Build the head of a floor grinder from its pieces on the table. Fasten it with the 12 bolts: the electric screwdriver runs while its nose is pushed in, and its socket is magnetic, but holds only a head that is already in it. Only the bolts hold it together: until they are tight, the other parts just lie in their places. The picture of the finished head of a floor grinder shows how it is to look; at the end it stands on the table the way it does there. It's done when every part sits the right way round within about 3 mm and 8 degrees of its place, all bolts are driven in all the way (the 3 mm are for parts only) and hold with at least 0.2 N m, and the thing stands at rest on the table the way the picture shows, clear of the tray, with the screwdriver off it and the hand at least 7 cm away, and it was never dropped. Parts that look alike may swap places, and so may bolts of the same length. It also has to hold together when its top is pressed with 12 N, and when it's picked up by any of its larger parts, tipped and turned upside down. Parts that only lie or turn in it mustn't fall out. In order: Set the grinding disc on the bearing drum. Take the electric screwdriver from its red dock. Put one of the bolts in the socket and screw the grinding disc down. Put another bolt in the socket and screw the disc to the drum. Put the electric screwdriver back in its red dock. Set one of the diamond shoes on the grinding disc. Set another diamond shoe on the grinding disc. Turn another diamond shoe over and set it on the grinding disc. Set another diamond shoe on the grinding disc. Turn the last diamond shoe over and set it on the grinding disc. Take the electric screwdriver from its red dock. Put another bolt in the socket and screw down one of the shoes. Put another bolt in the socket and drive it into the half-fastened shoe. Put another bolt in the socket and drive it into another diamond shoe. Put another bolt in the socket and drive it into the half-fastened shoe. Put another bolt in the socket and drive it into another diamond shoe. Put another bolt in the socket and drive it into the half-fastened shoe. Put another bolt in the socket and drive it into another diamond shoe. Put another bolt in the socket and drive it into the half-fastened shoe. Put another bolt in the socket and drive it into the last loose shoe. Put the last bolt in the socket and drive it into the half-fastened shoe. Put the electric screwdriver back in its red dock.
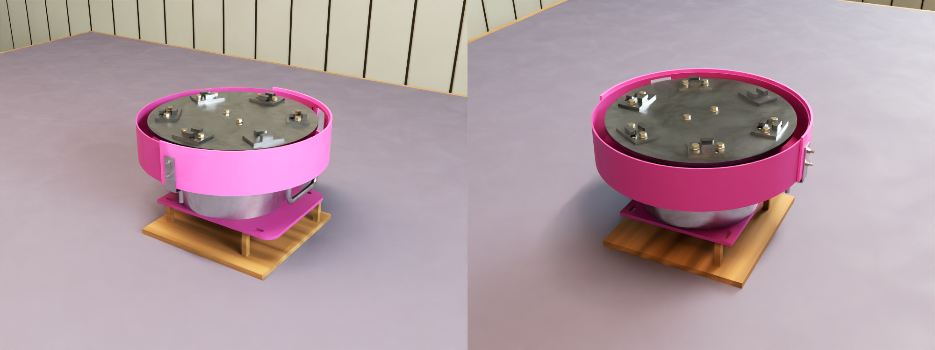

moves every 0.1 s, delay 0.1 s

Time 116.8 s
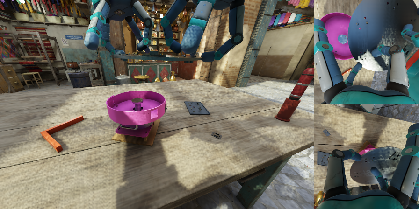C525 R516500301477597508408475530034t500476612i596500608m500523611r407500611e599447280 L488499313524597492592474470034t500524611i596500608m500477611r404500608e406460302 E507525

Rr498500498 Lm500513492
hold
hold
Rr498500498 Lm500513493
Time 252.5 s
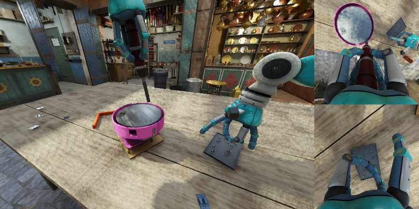C525 R557559313474597500520505598000t500495611i575500622m500505611r425500622e621505261 L491500325520598501578484560023t500518623i518500622m500482622r482500622e411457303 E507525

R495491489500500518500 L519497477510533486500t499478486i467495476m497535474r535495474
R494491489500500518500 L518497476512532487500i467495476m497535474r535495474
R494492489500500518500 L518496476514531487500i467495476m497535474r535495474
R495492491500500518500 L518496476515530486500t499478487i467495476m497535475r535495474
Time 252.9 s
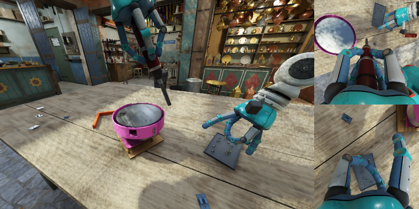C525 R554555309449586500518510598000t500495611i575500622m500505611r425500622e626509252 L499499315540592500591461512023t500518623i518500622m500482622r482500622e408463302 E507525

R495491491500500518500 L517500477516528487500t499478487i467495476m497535475r535495474
R495492491500501518500 L515505478516526488500t499478487i467495476m497535475r535495474
R496492491500501517500 L513514482513520491500t499478486i467495476m497535474r535495473
R496493492500500516500 L511523488509512494500t499478487i467495476m497535474r535495474
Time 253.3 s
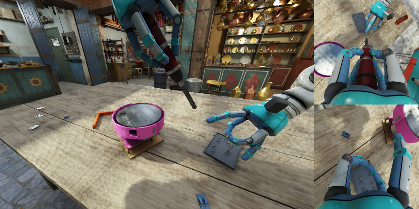C525 R551552305428569501515515598000t500495611i575500622m500505611r425500622e628514244 L507500306557582500577447464023t500518623i518500622m500482622r482500622e406471302 E507525

R496495494501500512500 L512531492504506497500t499478487i467495476m497535475r535495474e505519501
R496497496500500507500 L515534494t499478487i467495476m497535475r535495474
R498497497500500504500e500501498 L521526497t499478486i467495476m497535474r535495473
L526516499500500500500i467495476m497535474r535495473
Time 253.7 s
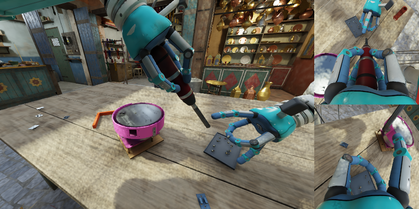C525 R549550303416555501512517598000t500495611i575500622m500505610r425500622e628519238 L513514302561579499568446451023t500518623i518500622m500482622r482500622e409479303 E507525

L525507500t499478487i467495476m497535475r535495474
L520500500t499478487i467495476m497535475r535495474
L513497501t499478487i467495476m497535475r535495474
L508497501i467495476m497535474r535495473
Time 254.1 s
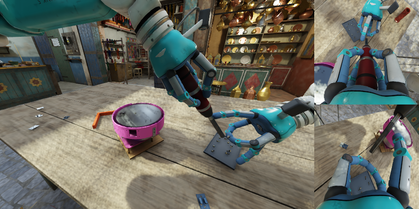C525 R549550302416554501512517598000t500495611i575500622m500505610r425500622e628519238 L524519302561579499568446451023t500518623i518500622m500482622r482500622e419483305 E507525

L504497500i467495476m497535474r535495473
L501497500501500499500t499478487i467495476m497535475r535495474
Lt499478487i467495476m497535475r535495474
Lt499478487i467495476m497535475r535495474
